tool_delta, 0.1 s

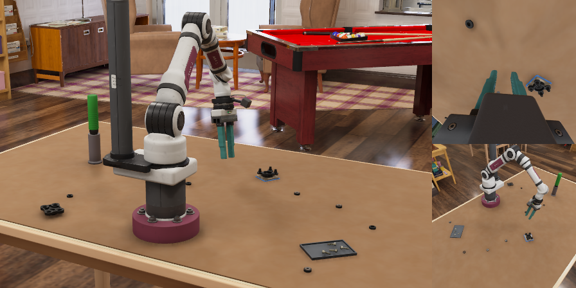R 41 614 1959, 9 97 -23, 62 13 78, 28. Camera 701, 0 28 96, 100 -1 0

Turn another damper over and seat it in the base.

R533463495510491512500
